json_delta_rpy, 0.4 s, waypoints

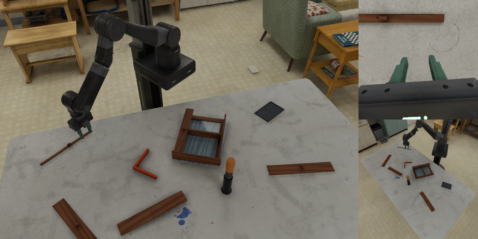R 84 -628 90, 0 1 -100, -10 99 1, 42. Base. Camera 1132 -987 1172, -50 49 -71, 72 69 -3

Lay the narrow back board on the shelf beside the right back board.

{"arm": {"position": {"x": -72.0, "y": -77.9, "z": -29.8}, "rotation": {"roll": -0.4, "pitch": 0.1, "yaw": -5.2}}, "base": {"forward": 0.1, "left": 0.0, "turn_left": 0.0}}
